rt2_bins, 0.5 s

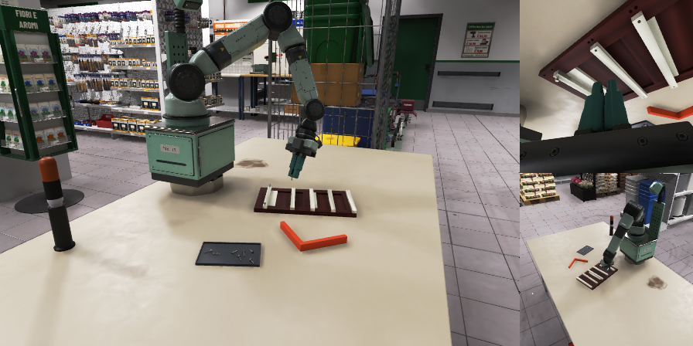R 356 60 81, -12 -43 -90, 98 -17 -5, 6. Camera 701 -979 450, -39 86 -32, 91 41 0

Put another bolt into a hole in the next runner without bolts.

0 124 152 103 112 130 133 255
